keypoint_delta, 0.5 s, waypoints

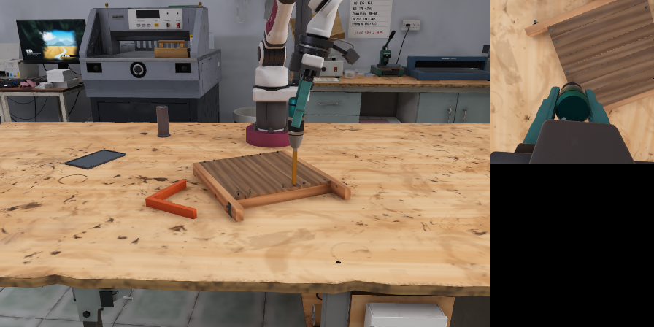R 108 197 863, -22 98 1, 4 0 100, 35. Camera 384, 0 33 94, 100 1 0

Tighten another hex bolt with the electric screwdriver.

R500504500500499510500499490
